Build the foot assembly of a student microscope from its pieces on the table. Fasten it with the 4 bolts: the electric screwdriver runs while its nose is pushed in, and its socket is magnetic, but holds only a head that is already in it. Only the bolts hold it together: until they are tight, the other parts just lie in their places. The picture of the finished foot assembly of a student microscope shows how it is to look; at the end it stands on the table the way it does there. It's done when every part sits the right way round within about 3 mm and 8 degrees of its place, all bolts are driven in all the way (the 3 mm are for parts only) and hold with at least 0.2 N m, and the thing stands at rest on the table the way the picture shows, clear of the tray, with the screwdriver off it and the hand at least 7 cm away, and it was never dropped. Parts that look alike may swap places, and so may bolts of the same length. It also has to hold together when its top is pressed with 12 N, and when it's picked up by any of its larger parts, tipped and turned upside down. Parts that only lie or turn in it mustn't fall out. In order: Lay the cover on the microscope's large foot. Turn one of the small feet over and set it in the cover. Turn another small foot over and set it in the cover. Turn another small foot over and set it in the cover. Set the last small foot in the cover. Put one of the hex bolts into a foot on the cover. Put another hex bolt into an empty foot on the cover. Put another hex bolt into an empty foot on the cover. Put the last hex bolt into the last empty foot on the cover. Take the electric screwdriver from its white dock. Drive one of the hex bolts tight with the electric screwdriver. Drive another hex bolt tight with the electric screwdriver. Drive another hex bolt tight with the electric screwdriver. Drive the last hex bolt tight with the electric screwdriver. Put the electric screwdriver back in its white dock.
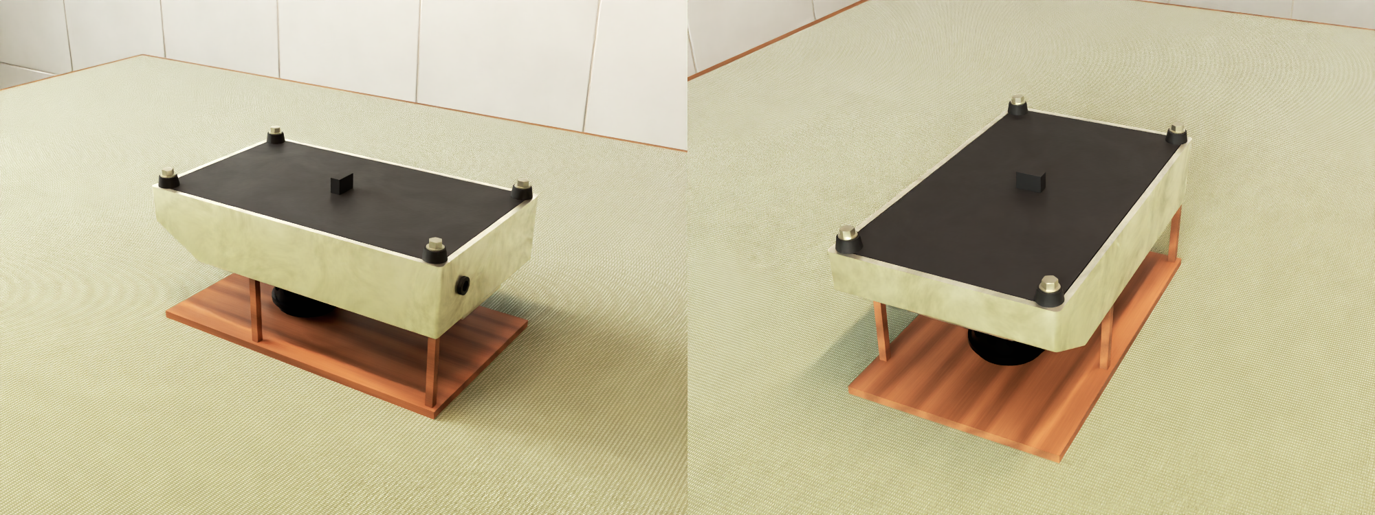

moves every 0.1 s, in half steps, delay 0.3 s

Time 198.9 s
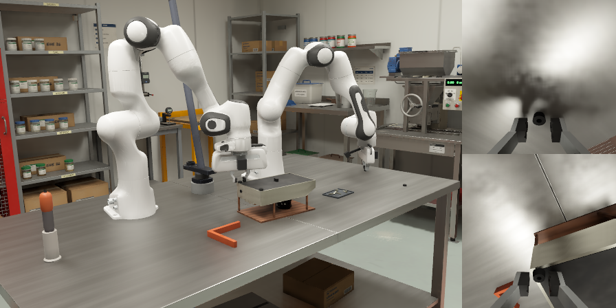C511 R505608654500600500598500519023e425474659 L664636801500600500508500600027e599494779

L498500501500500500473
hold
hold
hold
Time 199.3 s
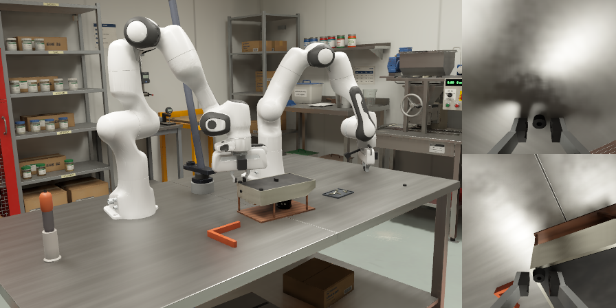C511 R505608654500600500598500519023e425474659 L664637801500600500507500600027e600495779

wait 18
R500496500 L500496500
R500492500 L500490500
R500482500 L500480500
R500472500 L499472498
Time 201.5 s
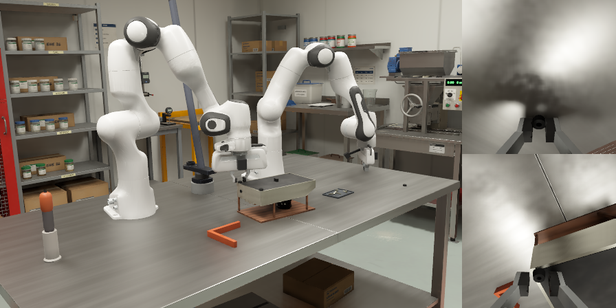C511 R505608654500600500598500519023e425474659 L664637801500600500507500600015e600495779

R503462500500500497500 L498462497
R504458499504500495500 L494456492500500503500
R512460496510502490500 L484452482498500504500
R521466492517506483500 L474452467495500506500
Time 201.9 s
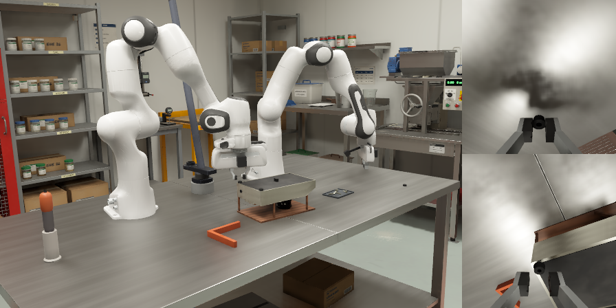C511 R505604653500600500598500519023e422474662 L663633801500600500508500600015e597493779

R531474488526508471500 L461450449493500510500
R540478484533508464500 L451446434490500514500
R544480483537508459500 L445444426489500515500
R544482483541510458500e517500466 L442442426486500515500
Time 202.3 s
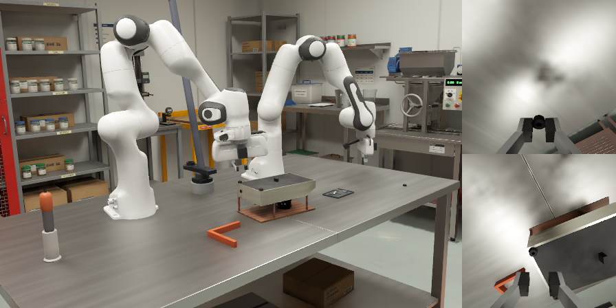C511 R508596653508599507598491516023e415473665 L660623797498600498507502600015e588486777

R539484482543510460500 L440442427486502515500
R536480479543508460500 L440440427487502517500
R533478481544508459500 L439448425486500518500
R528478480545508460503 L438458424484500519500
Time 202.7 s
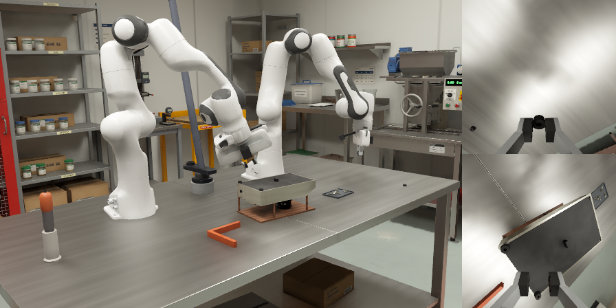C511 R516592650537588531592460504023e416473660 L649612782489599490506511599015e573478776

R521476485546506462500 L434472422484500522500
R516474488548504461500 L435480419482500523500
R513474491546502462500 L431488414480500524500
R513472491545502463495 L430492412479500525500
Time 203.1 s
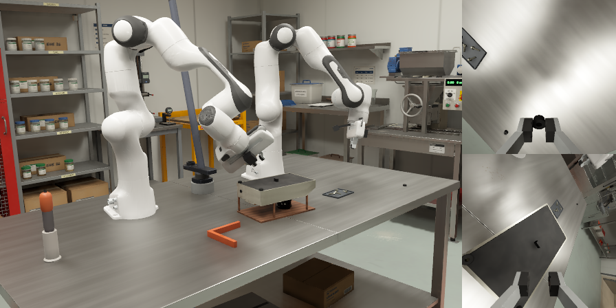C511 R523588646559564549578439486023e421473655 L638602768480596482505520598015e558474777

R517468490538502468500 L428494409477500526500
R526470491530500473500 L428498409477500526500
R534474496522498482500 L429498411477500526500
R537482503515498490500 L430496412477500526500
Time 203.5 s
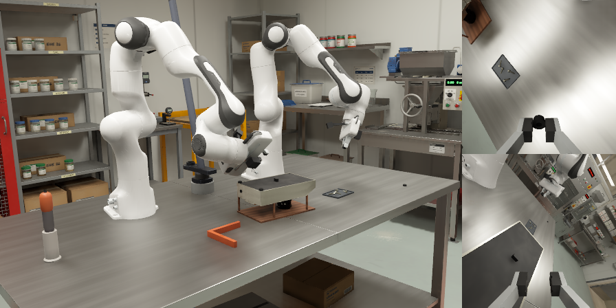C511 R527582643574522563556428459026e428475648 L622598748464588468500534594015e553473776

R530488508 L432490411477500526500
R521496509 L433486410479500525500
R512500506 L435482409479500525500
L438480409479500525500
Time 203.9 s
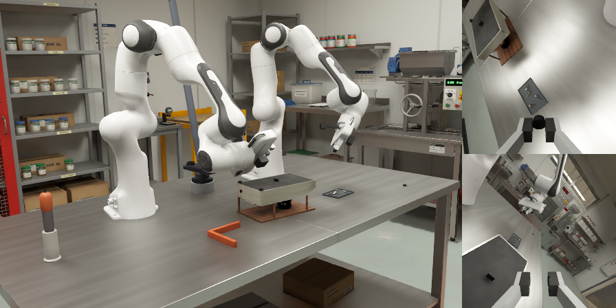C511 R533577642576501565546429447021e435478644 L607597729449573456493548587015e553473774

L439478408476500525500
L439478411476498525500
L437478412479498525500
L437478412480498524500
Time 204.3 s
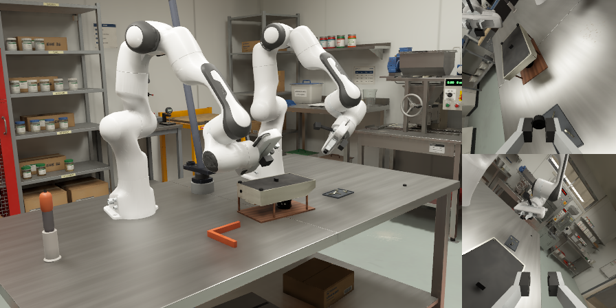C511 R537576643576500565546429447021e436479644 L594594710437556446484559579015e555473770

L436476413481500521500
L433476417482500520500
L431474417484498519500
L431472417486498518500
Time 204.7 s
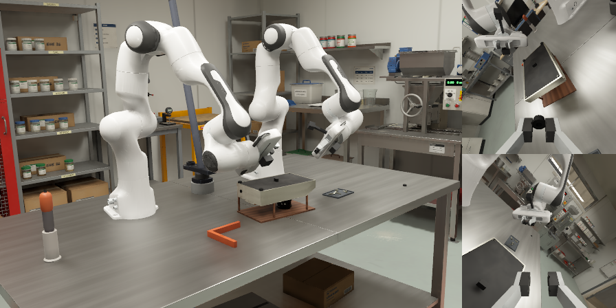C511 R537576643576500565546429447021e436479644 L581589692429536439473566570015e558474765

L432472418486498515500
L430474422486498515500
L429476425486498515500
L433480427489500515500
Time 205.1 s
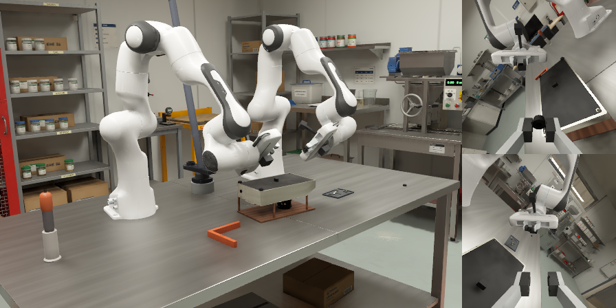C511 R537576643576500565546429447021e436479644 L567583674426518436464570562015e559476759

L441484434491500511500
L450490447493498507500
L463494462
L479498478
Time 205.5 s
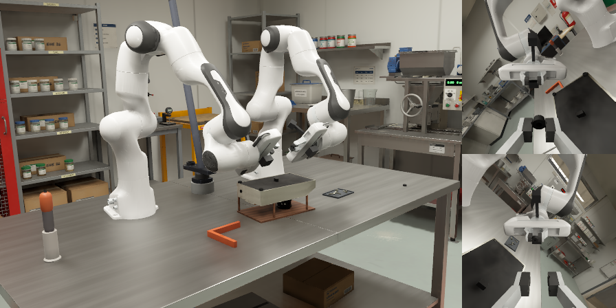C511 R537576643576500565546429447021e436479644 L552578658424504435457571555015e559477753

L490500490
hold
L499500498
hold
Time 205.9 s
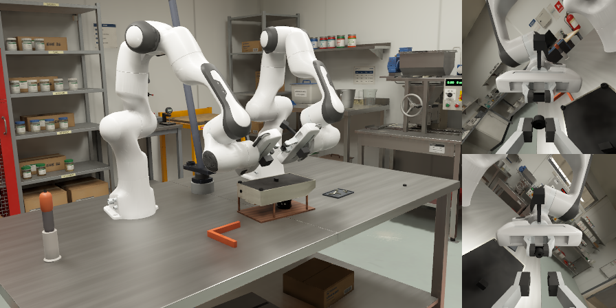C511 R537576643576500565546429447021e436479644 L544576650424500435454571553015e559479749

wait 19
R501500502
R506500505
R511500509
R518500514
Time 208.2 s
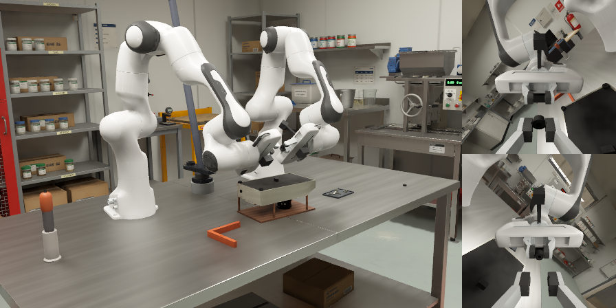C511 R537576643576500565546429447021e436479644 L544576649425500434454571553015e559479749

R522502516
R524502520
R520502515
R515500511
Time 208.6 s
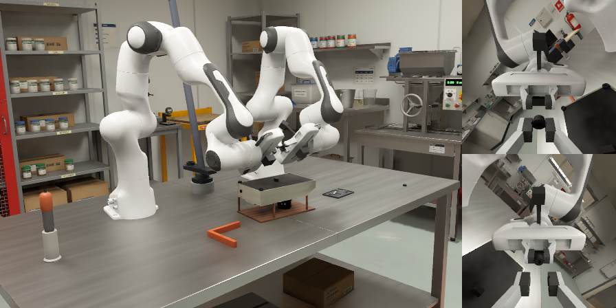C511 R539576646576500565546429447021e437479644 L544576649425500434454571553015e559479749

R509500509
R506498505
hold
hold
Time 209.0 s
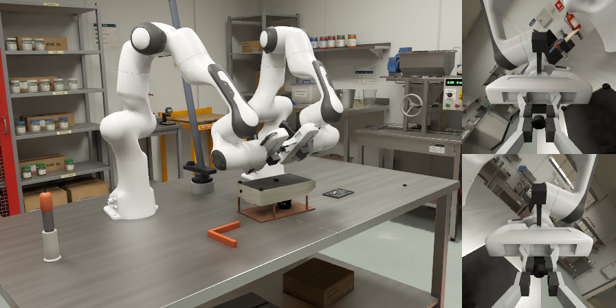C511 R543576649576500565546429447021e439480645 L544576649425500434454571553015e559479749

R500500500500500500479
hold
hold
hold
hold
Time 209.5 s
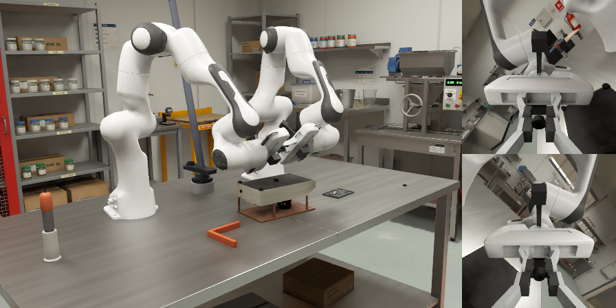C511 R544576649576500565546429447021e440480645 L544576649425500434454571553015e559479749

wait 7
L500500500500500500514
L500500500500500500508
hold
hold
hold
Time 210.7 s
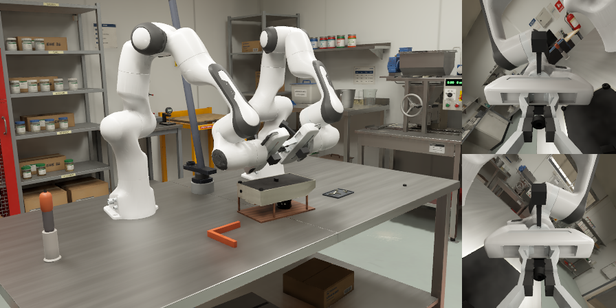C511 R544576649576500565546429447013e440480645 L544576649425500434454571553015e559479749

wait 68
R496498498 L504500502
R494498495 L509500506
R493498490495500503500 L518500514
R497498492487500507500 L525502521
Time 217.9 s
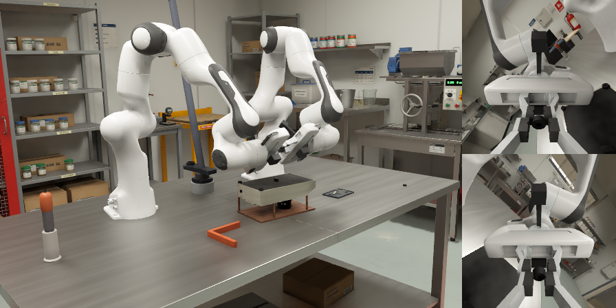C511 R544576649576500565546429447013e440480645 L544576649425500434454571553023e559479749

R508492497475498510500 L540504528502500496500
R520490503464498516500 L553510533503500490500
R532490507454496521500 L570518539503502483500
R537494510446494524500 L579526545505502479500
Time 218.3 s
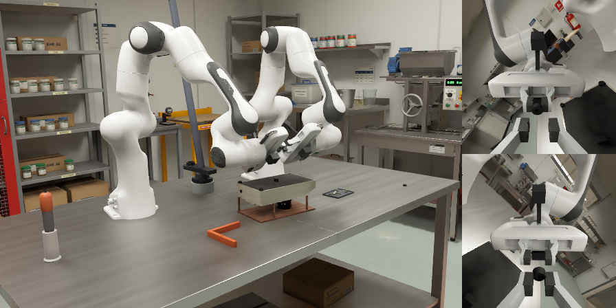C511 R543576648576503565547429448013e438479645 L546576651425500434454571553023e559478750

R538496515444490525500 L588530548505502477500
R535498514444490525500 L593530547506502474504
R535502512445488527500 L595532547508502470500
R534502510447486526500 L595532547510504469500
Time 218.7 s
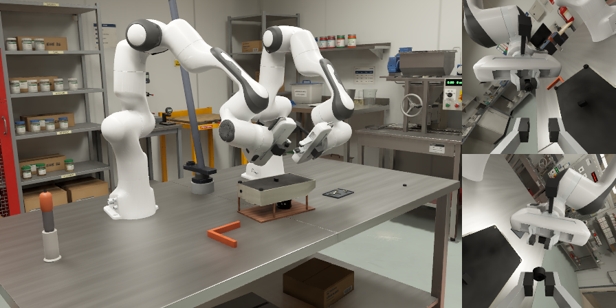C511 R548574649570534562559423475013e433477650 L561580660425510435462574555023e561478753

R535504512448482527500 L595534550510506466500
R535504512451480528500 L598534551510506463500
R533508511452478529500 L597536549512508462500
R531516510455478530500 L597538546514510461500
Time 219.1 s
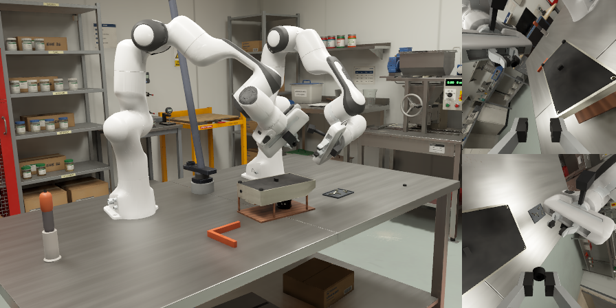C511 R555574651555568548574433510013e435477654 L580586671428529437479577560027e564478756

R533534511458476530500 L594538546514510461503
R534552510462478530500e569538517 L597536546513510459500
R533572508467480529500 L597536546515512460500
R531582510473482527500 L595534547516514461497
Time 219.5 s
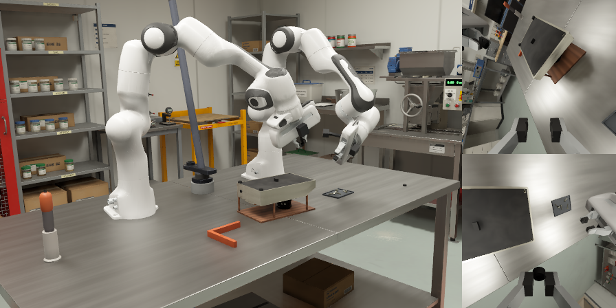C511 R562576654531591527581460542013e442480655 L600594682435552444503575566027e568478757

R523580508481486521500 L595534547516516461500
R515564504487490512500 L598534551516516461500e528512497
R507542503492494506500 L599530549518516463500
R501524502 L601528548518516463500
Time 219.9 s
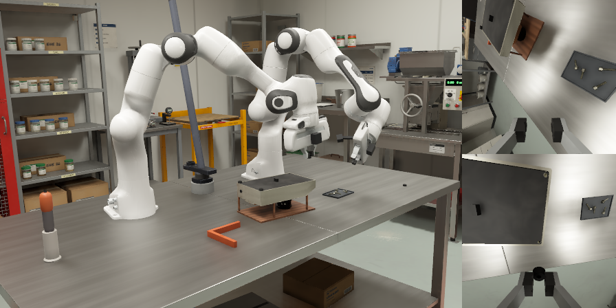C511 R569587656510599508579487560013e458490659 L618600691447572454526565572030e572480756

R500508500 L598530548517516466500
R500502500 L595532550517516468500
L595532550516514471500
L597530546517512473504
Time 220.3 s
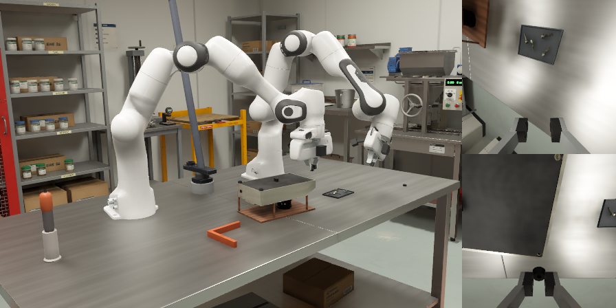C511 R571599657500600500576500565013e465496661 L641608703466590471552543574027e578483755

R500500500 L595532547517512476500
L591532545515512477500
L585536543515512480497
L576538537513510483500
